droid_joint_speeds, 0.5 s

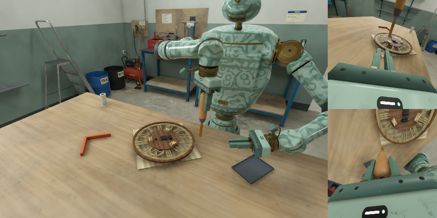R joints 104 8 -82 77 134 -123 -27, 523 -4 271, 1 0 -100, -67 -74 0, 34. L joints 35 49 -49 98 -52 37 -101, 504 122 120, 35 -92 -16, -93 -35 0, 12. Torso joints 287. Base. Camera 1099 160 578, -75 -45 -49, -51 86 -1

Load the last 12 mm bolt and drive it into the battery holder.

[-0.21, 0.65, 0.03, 0.57, -0.16, 0.07, -0.14, 0.78, -0.05, 0.08, 0.06, 0.04, 0.04, 0.05, -0.03, 0.89, 0.000, 0.000, 0.000, 0.000]
